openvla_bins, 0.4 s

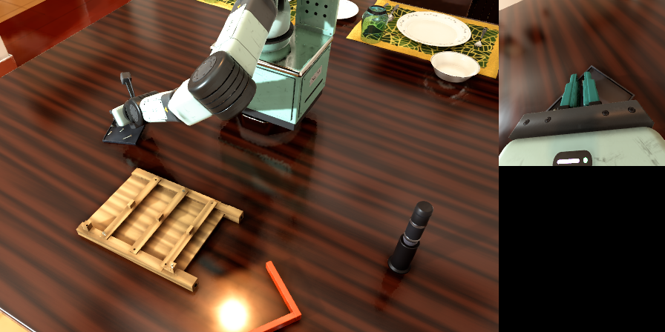R -374 -153 1261, -55 -5 83, 75 -47 47, 12. Camera 813, 0 -70 -71

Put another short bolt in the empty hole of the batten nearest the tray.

128 129 129 128 128 128 0
